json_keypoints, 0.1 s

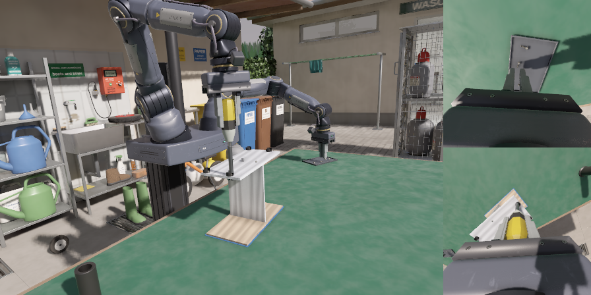R 499 -336 335, 0 -1 -100, -49 -87 1, 33. L 459 485 38, 1 3 -100, -92 40 0, 10. Base. Camera 929 -908 436, -61 76 -23, 79 61 -7
{"right": {"points": [499.4, -335.2, 455.5, 512.1, -313.3, 335.3, 486.2, -359.2, 335.7]}, "left": {"points": [457.8, 481.1, 157.9, 445.5, 490.8, 37.9, 473.3, 478.7, 38.0]}, "base": [0.0, 0.0, 0.000]}

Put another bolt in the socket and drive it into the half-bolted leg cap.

{"right": {"points": [499.7, -334.9, 454.9, 504.3, -327.3, 334.9, 494.4, -344.7, 335.0]}, "left": {"points": [457.8, 481.2, 157.9, 445.5, 490.9, 37.9, 473.3, 478.7, 37.9]}}
